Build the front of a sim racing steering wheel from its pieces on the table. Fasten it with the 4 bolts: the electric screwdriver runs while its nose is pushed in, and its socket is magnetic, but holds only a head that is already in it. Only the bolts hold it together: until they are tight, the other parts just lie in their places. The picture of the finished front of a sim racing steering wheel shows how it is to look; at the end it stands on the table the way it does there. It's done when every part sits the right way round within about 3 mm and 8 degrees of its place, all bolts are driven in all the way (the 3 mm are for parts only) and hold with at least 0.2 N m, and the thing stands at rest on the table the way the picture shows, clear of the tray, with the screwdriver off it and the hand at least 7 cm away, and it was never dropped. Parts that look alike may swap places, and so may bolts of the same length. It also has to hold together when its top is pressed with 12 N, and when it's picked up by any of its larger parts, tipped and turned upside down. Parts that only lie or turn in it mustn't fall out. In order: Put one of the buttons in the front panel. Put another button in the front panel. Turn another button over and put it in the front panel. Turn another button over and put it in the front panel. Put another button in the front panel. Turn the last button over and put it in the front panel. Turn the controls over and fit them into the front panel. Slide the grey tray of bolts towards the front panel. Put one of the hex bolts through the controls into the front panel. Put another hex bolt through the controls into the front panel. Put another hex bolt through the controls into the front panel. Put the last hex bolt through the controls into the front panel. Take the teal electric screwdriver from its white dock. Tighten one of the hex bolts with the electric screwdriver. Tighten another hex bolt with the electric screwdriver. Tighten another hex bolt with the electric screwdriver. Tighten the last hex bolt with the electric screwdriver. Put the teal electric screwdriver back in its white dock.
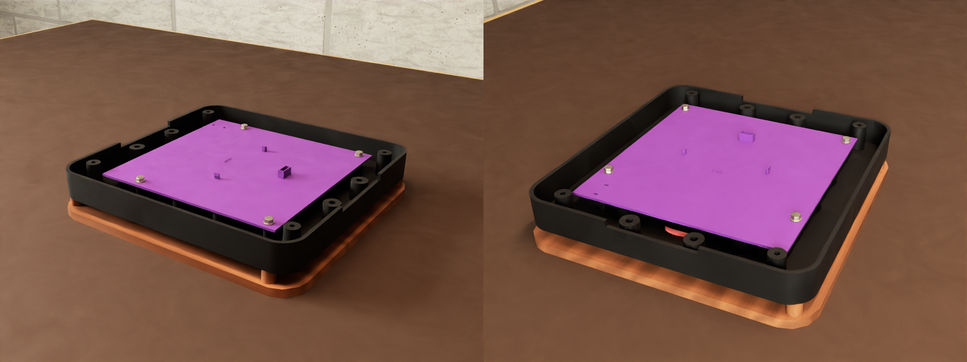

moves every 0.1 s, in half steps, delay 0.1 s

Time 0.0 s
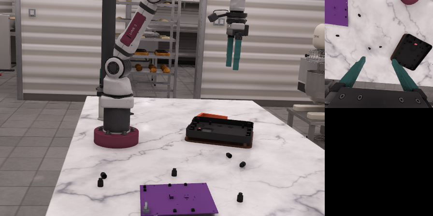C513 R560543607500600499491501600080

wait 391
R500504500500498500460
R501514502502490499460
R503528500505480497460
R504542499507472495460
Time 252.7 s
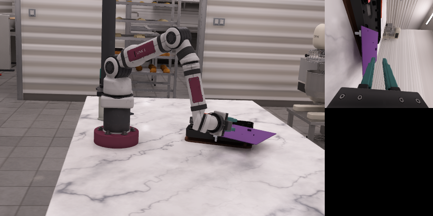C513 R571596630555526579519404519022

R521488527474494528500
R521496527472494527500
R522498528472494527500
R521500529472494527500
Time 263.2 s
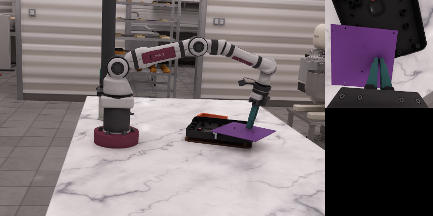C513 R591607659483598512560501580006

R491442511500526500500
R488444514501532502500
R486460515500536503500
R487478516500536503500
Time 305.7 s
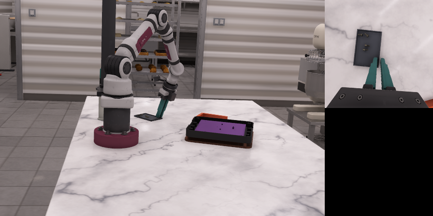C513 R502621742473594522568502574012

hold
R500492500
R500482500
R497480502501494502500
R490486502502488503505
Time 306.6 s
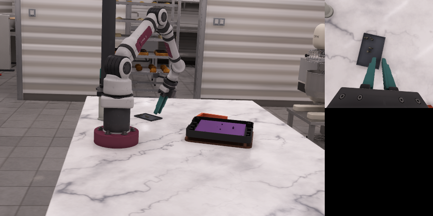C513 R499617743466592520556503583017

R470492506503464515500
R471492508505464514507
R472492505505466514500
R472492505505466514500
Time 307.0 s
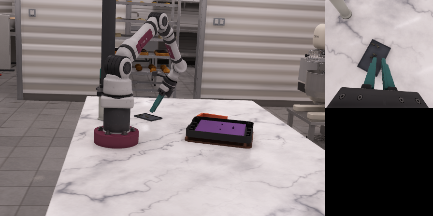C513 R493616744454588511532505594014

R472492505505464514500
R472494505503464515500
R471492504503464515500
R471492504505464514500
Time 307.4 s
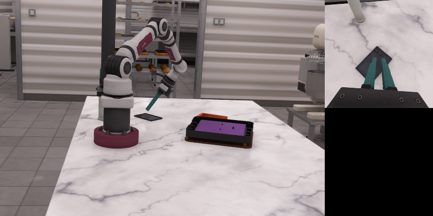C513 R487614745444583500507505600014

R473496504505468514500
R481504504502476510500
R487510502502484506500
R494512502
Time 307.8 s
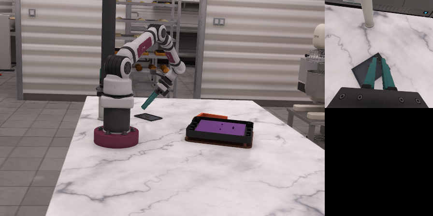C513 R482613746438577488484502599014

R498510501501498502500
hold
hold
hold
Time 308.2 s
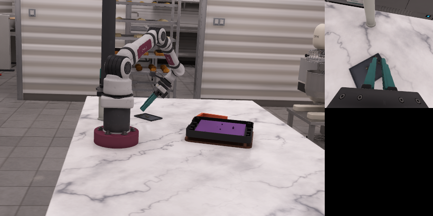C513 R481615746437577487480501598014

hold
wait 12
R498506501
R500516503500502500500
R501522502
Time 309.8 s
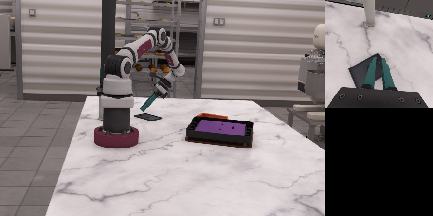C513 R481616746437577487480501598014

R501522502500502500500
R500518500500502500500
R500514500500502500486
hold
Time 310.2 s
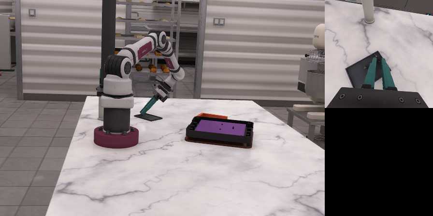C513 R481620747437577488482501598014

R500502500
hold
hold
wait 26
R500492500
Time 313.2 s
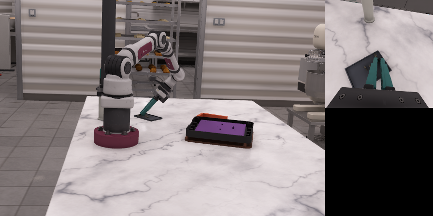C513 R481621747437577488482501598008

R500478500
R508466497500500497500
R519458489500502493500
R535446480498502484500
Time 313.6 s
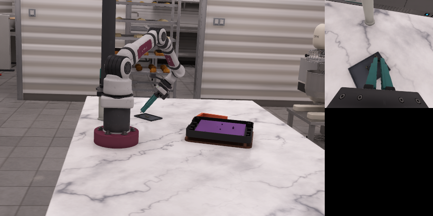C513 R482616746438578489483501599008

R546432472498504477500
R558436464499506471500
R564452460499506467500
R569470459497506465500
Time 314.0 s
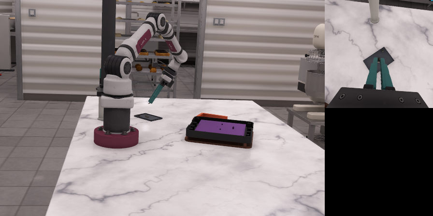C513 R492603740452587492488503599008

R572484459496506463500
R573494458498508462500
R574498455500508461500
R574500455500508461500
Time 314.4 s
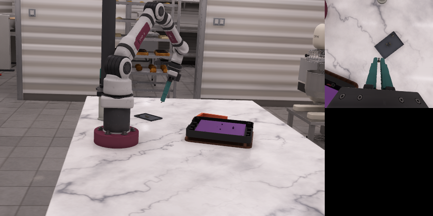C513 R507600731475597493494506600008

R572502457498508462500
R571502458498508462500
R572502457498508460500
R575502457498508460500
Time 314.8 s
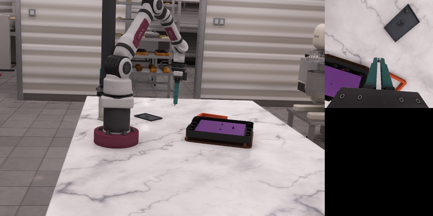C513 R522601722500600493502507600008

R576502459500508461500
R572502459499508464500
R567502460499508464500
R562504463499508467500
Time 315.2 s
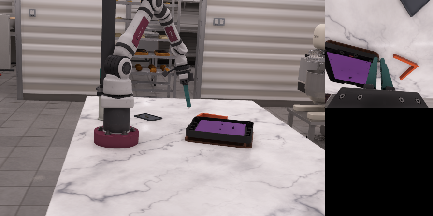C513 R537601713526596492509505599008

R557506467499506471500
R550510470499504474500
R545514473498504477500
R543518474499504478500
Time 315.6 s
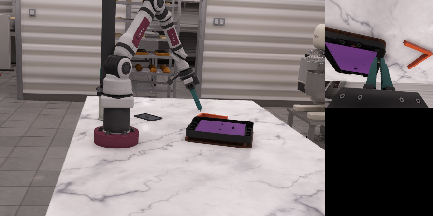C513 R548603706544589491514504599008

R542520476501504480500
R534522479500504483500
R527522483500504486500
R518522490
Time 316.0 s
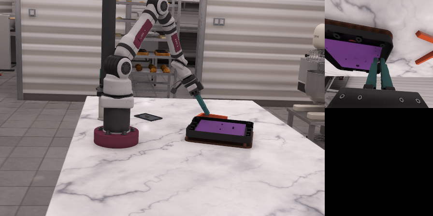C513 R556607702554583489517502598008

R508518494
R502510499
R500504500502500499500
hold
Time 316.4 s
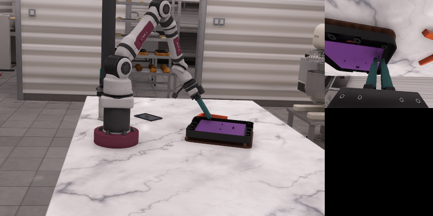C513 R557610701556582489518501598008

hold
hold
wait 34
R499502498
R500506497
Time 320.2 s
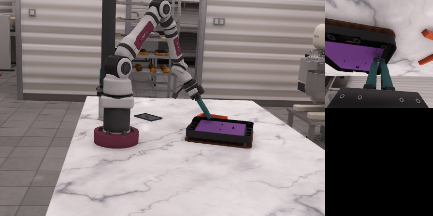C513 R557610701557582489518500598008

R500506497501500502500
R500504500
R500504500
R500504500
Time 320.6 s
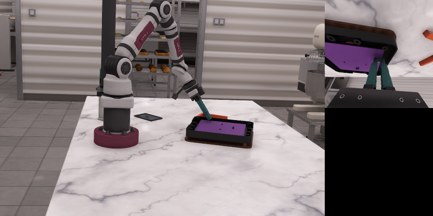C513 R557611700556582490518500598008

R500504500
R500504500
hold
hold
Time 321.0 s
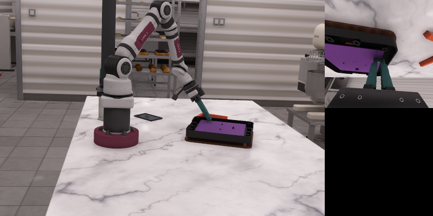C513 R557612700556582490518500598008

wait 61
R500500500500500500514
R500500500500500500504
hold
R500492500
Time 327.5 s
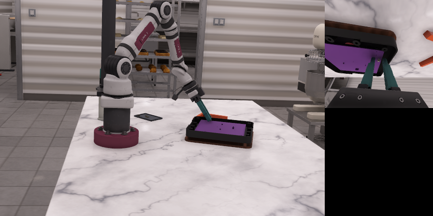C513 R557612700556582490518500598022

R500480500
R494476502498496501500
R484480509496492505500
R473478517496486508500
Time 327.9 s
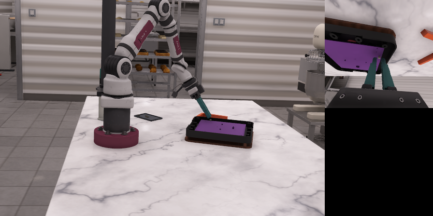C513 R556608701556582490516501599012

R462474522494482512500
R455472527492478513505
R450474530490474514500
R446480531492472516500
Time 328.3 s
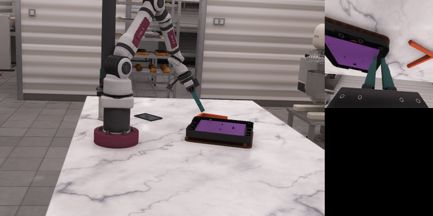C513 R548603705550586493502506600012

R443490530491472519500
R443498530491472519497
R441502531488470518500
R441504531488470518500
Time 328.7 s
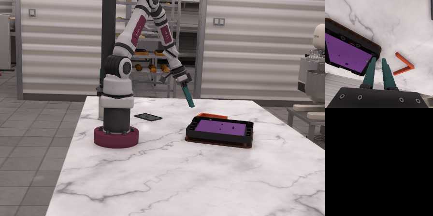C513 R537601712541591496481512597015

R442504529489470520500
R442502529491468521500
R442500529491468521500
R442500529489468520500
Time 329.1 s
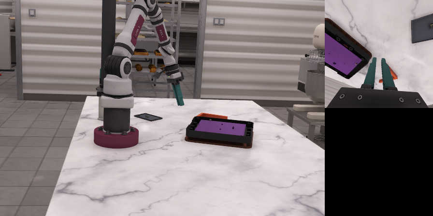C513 R525601718529596497458516589014

R441502527489466520500
R441502527491466521500
R444502528491468521500
R446502528489468520500
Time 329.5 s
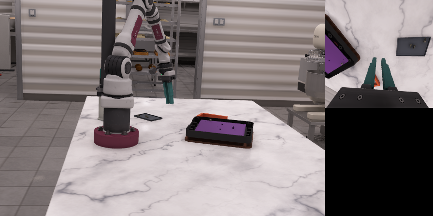C513 R512601724517598495437515576014

R446502531489468520500
R446506531489468520500
R444512528489468520500
R444526528489468520500
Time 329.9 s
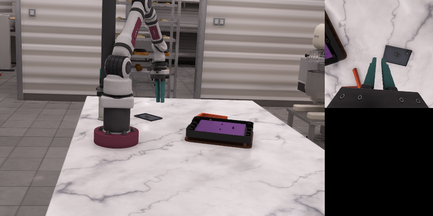C513 R501602730505599489419511558014

R444542528489468520500
R448554524491470519500
R459556519493476515500
R475548513497486510500
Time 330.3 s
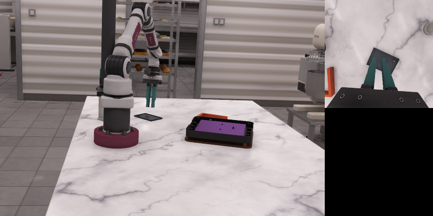C513 R490611735496598482408503539014

R489534505499494506500
R496518501
hold
R500502500
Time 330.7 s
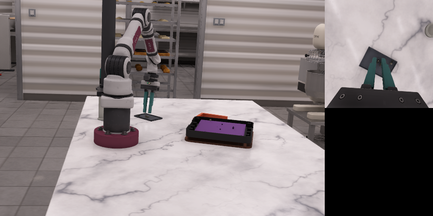C513 R488616737493598480406501534014

hold
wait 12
R500508500
R502516499
R503522500
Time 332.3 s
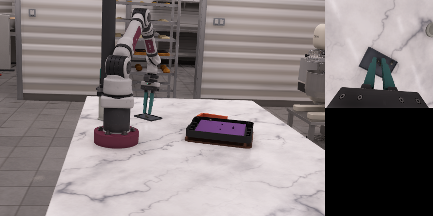C513 R488618737493598480406501534014

R501520502
R500516500
R500512500500500500486
hold
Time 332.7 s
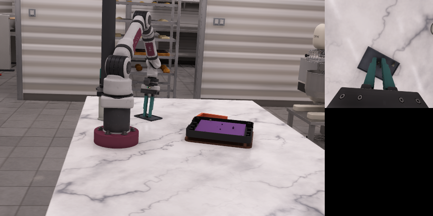C513 R488622737493598480406501534014

hold
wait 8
R500500500
R500490500
R501478502
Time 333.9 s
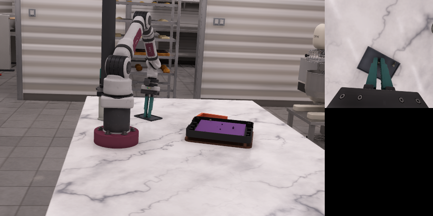C513 R488622737493598480406501534008

R511482502499504498500
R523494506499510498500
R527506508500512500500
R526514506500510500500
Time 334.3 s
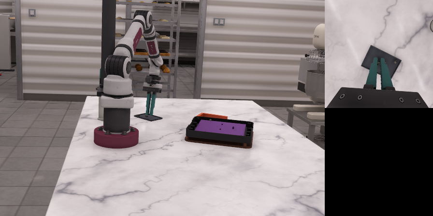C513 R491619738493598480408501539008

R518516505502506499500
R508514501
hold
R500502500
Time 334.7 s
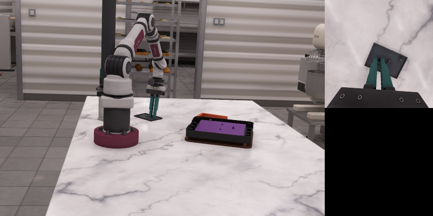C513 R494622738492598481409501542008

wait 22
R500500500500500500515
R500500500500500500506
hold
hold
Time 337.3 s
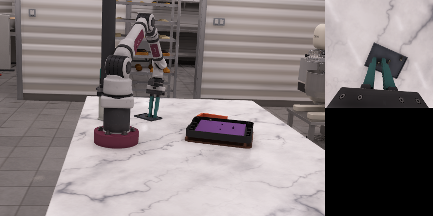C513 R494622738492598481409501542022

hold
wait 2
R502492499
R500480497
R499478498502504499500
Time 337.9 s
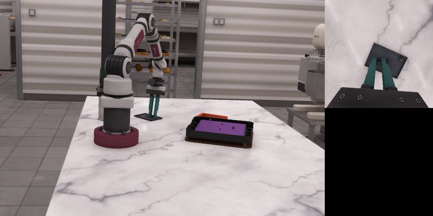C513 R494621738492598481409501542014

R497486500507508495505
R498490501513514491500
R500488500518520487497
R501486502521524485500
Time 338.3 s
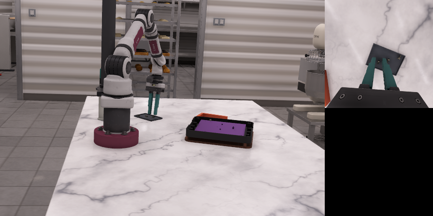C513 R494618738495599486412502547019

R501486502521524485500
R500488503521524485500
R501490504521524485500
R502494503518520487500
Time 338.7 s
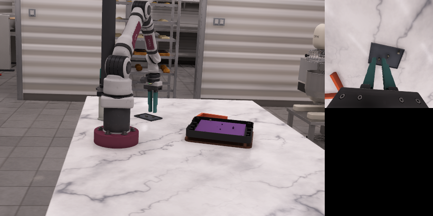C513 R494615738505600502421503562016

R501502502513514491500
R498508501508508494500
R497512500
R499510498
